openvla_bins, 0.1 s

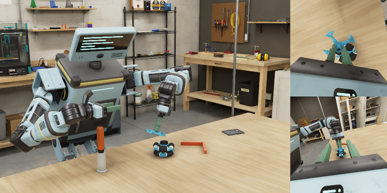R -136 43 1573, 80 -14 58, 60 17 -78, 50. L 60 161 1784, -26 96 4, -6 -5 100, 19. Base. Camera 707, -1 -98 -22

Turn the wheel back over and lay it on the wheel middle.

128 128 128 128 128 128 115 135 136 137 137 140 116 0 128 128 128
